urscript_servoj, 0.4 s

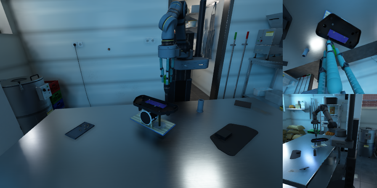R joints 29 0 31 90 -21 73 -71, 530 -265 282, -5 1 -100, 37 -93 -3, 35. Torso joints 818. Base. Camera 1288 -438 512, -93 2 -37, 5 100 -5
servoj([0.5060, 0.0021, 0.5361, 1.5662, -0.3679, 1.2758, -1.2382])
rq_move(185)
set_torso([0.818])
set_base([0.000, 0.000, 0.0000])

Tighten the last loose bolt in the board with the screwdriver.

servoj([0.5059, 0.0036, 0.5482, 1.5706, -0.3614, 1.2553, -1.2325])
rq_move(255)
